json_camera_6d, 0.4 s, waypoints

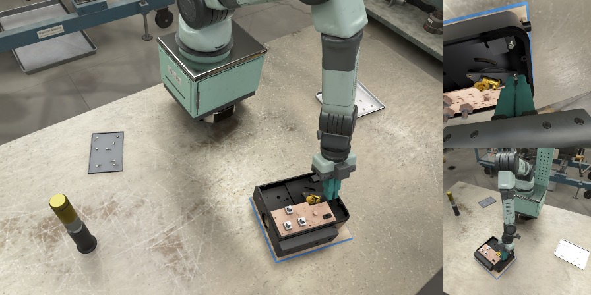R 288 120 874, 10 83 54, 95 -24 19, 6. Camera 829, 8 -60 -80
{"arm": {"position": [0.288, 0.120, 0.874], "rotation": [-0.289, -0.496, 0.819, 0.952, -0.242, 0.189], "gripper": 0.006}}

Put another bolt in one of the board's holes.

{"arm": {"position": [0.289, 0.115, 0.868], "rotation": [-0.286, -0.498, 0.818, 0.952, -0.242, 0.186], "gripper": 0.000}}
